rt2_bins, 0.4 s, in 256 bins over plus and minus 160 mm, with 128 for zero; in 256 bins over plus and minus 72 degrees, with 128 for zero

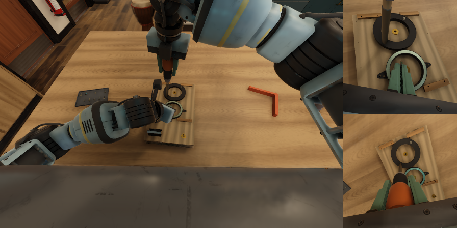R 549 17 190, 7 5 -100, -23 -97 -6, 37. L 484 15 49, 58 -33 -75, -50 -87 1, 2. Base. Camera 199 0 474, 51 1 -86, 1 -100 0

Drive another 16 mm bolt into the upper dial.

0 132 127 128 128 129 176 192 128 128 128 128 128 128 255 128 128 128
